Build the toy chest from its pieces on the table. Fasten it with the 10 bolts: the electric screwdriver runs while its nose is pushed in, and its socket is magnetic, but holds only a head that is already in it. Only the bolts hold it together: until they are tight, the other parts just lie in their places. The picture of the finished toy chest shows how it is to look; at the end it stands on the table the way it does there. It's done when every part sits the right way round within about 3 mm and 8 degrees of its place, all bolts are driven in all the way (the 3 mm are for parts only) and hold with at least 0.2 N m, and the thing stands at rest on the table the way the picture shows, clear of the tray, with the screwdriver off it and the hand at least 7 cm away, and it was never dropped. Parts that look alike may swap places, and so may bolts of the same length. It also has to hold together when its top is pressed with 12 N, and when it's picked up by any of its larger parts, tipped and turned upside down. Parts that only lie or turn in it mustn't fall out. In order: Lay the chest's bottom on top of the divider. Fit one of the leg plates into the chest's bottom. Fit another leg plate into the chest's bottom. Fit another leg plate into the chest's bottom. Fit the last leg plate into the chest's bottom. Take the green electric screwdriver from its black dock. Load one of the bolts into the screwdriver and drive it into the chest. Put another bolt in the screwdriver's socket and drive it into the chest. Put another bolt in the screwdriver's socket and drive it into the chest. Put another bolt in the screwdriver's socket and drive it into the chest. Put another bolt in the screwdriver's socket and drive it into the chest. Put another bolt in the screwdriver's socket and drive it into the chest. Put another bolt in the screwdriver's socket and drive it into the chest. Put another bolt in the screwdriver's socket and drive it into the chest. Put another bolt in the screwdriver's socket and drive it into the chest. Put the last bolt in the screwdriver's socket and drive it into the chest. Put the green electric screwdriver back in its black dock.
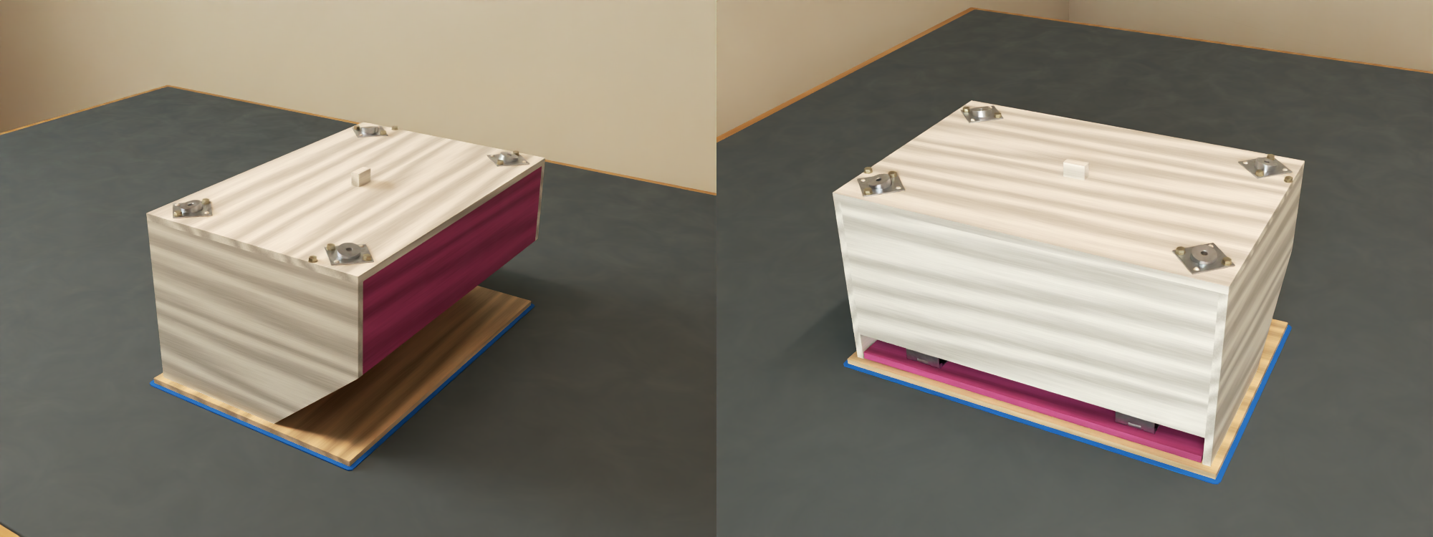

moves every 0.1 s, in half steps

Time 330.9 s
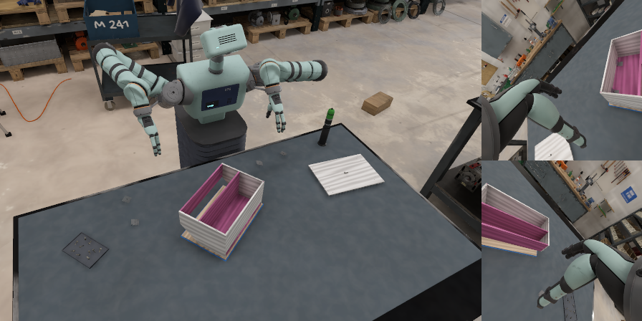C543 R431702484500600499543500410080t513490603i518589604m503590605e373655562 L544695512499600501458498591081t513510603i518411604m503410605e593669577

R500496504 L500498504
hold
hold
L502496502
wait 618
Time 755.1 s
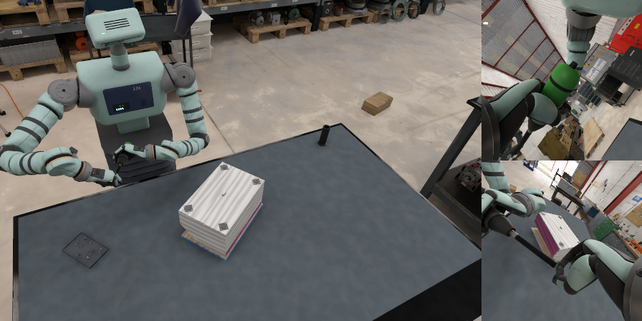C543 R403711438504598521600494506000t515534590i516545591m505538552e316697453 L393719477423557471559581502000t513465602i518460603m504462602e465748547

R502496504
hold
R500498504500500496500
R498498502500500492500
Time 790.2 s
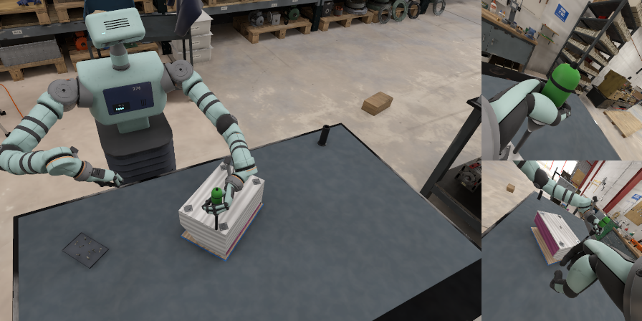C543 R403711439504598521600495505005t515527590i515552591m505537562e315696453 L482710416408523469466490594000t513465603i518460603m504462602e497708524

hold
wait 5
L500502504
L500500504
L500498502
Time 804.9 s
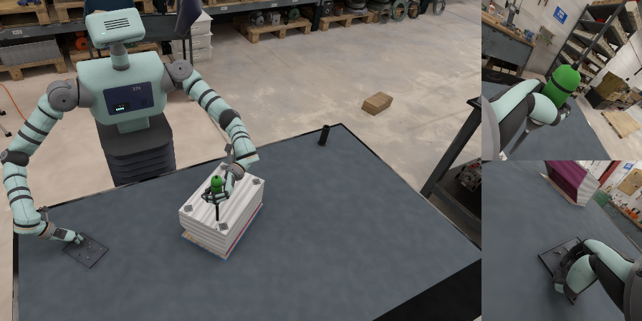C543 R354784429503598520599499487004t515527591i515552592m505536562e294726483 L482696416407522469467490594000t512464602i517460604m504462602e500701524

R494496502500468500500
R496494502498478502500
R498490502500490502500t500501500i500499500
R496484498500496502500
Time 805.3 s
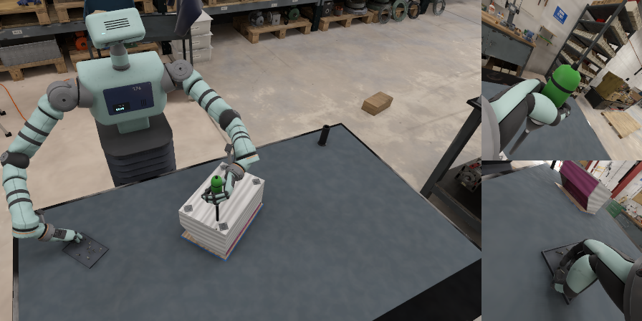C543 R353783429500598521600500501004t515528591i515552592m505536562e297725480 L482696416407522469467490594000t512464602i517459604m504462602e500701524

R494476492500498506500t500502500i500498500
R494478482500498510500t500502499i500498499
R491484476500498512500t500505498i501496498m500500498
R496490482498500510500t500507497i501493497m500500497
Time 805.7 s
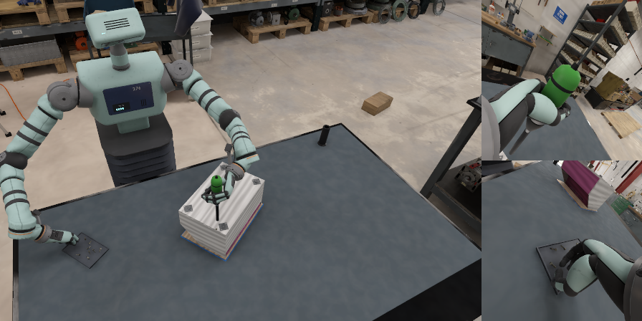C543 R351780425493598521600507503000t515531589i515549591m506536561e298722476 L482696416407522469467490594000t512464602i517459604m504462602e500701524

hold
Rt500497502i500502502m500500502 Lt506484493
R498496504i499504502m500500502
hold
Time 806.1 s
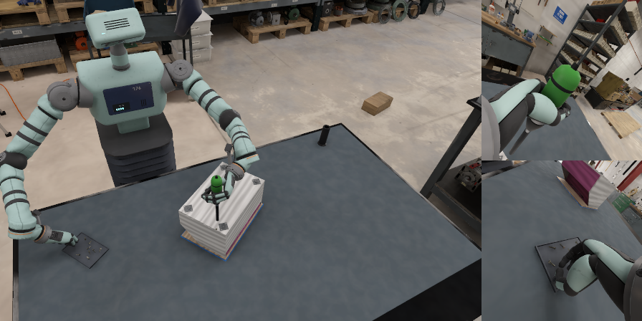C543 R351780425491598520600508502000t515531590i515548591m506536562e298722475 L482696416407522469467490594000t512464602i517460604m504462602e500701524

Rm500500501
hold
hold
hold
hold
Li498520488
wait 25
Lt507484494
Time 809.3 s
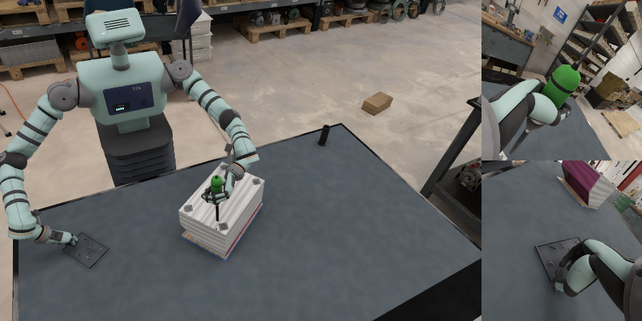C543 R351780424491598520600508502001t515529591i515549592m506536562e298722475 L482696416407522469467490594000t512464602i518460604m504462602e500701524

hold
hold
Lt507483493
hold
Lt507483492
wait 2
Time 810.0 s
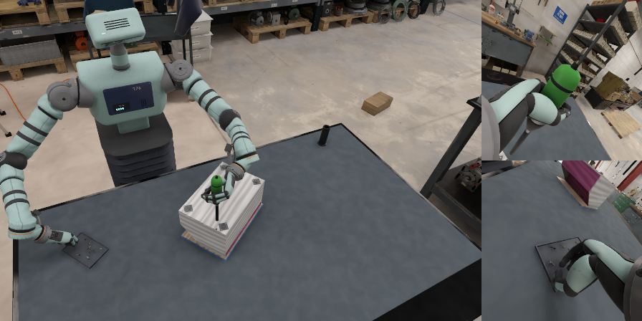C543 R351780424491598520600508502001t515529591i515549592m506536562e298722475 L482696416407522469467490594000t513464602i518460604m504462602e500701524

R502498504500498498500
R506504508500494494500 Lt506484493
R510510514500490492500
R512514518502488490500
